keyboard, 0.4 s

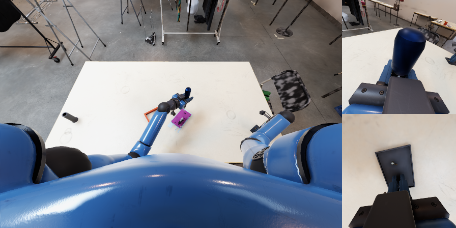R 645 807 271, 0 100 0, -82 0 -57, 9. L 121 639 453, 72 34 61, 65 0 -76, 35. Base. Head 0 63. Camera 822, 0 89 45, 100 0 0

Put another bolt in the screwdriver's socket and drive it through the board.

R> x2 L> x35
